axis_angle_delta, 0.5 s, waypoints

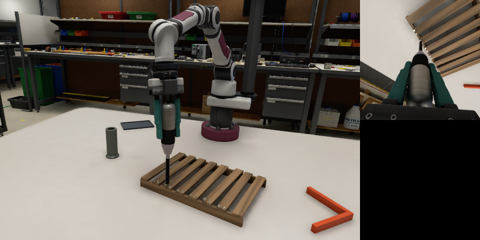R 534 -66 189, 15 12 -98, -62 78 0, 36. Camera 1126 136 428, -91 -27 -31, -29 96 3

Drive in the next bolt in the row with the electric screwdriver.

position: -0.2 -0.6 -0.1; gripper: 2.6
